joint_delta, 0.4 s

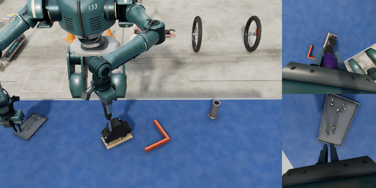R joints 59 46 -71 78 -110 82 -154, 516 -310 51, 0 0 -100, -7 100 0, 9. L joints 99 25 -96 71 -82 91 -7, 563 144 264, 1 1 -100, -79 -62 -1, 35. Torso joints 407. Base. Camera 1233 290 1035, -69 -1 -72, 0 100 -1

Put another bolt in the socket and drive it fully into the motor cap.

R501499500498500501499501 L493502498504496491501465
